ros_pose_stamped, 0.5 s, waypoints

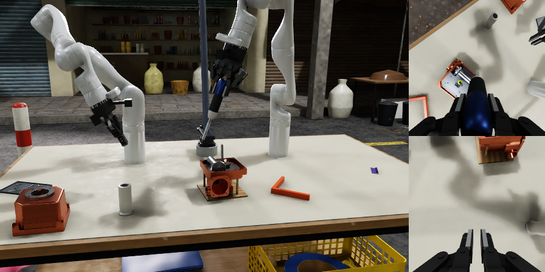R 367 -358 189, 0 45 -89, 100 0 0, 11. L 436 -26 365, 2 -34 -94, -64 -73 25, 32. Camera 1592 -266 513, -96 15 -25, 16 99 0
right_pose: {position: {x: 0.3665, y: -0.3585, z: 0.1886}, orientation: {x: -0.687, y: -0.689, z: -0.165, w: 0.163}}
right_gripper: {position: 0.0105}
left_pose: {position: {x: 0.4363, y: -0.0259, z: 0.3647}, orientation: {x: 0.926, y: -0.335, z: 0.069, w: 0.159}}
left_gripper: {position: 0.0320}

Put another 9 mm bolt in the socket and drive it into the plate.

right_pose: {position: {x: 0.3461, y: -0.4636, z: 0.1481}, orientation: {x: -0.692, y: -0.704, z: -0.115, w: 0.111}}
right_gripper: {position: 0.0100}
left_pose: {position: {x: 0.4732, y: -0.0042, z: 0.3530}, orientation: {x: 0.941, y: -0.337, z: 0.012, w: 0.001}}
left_gripper: {position: 0.0004}
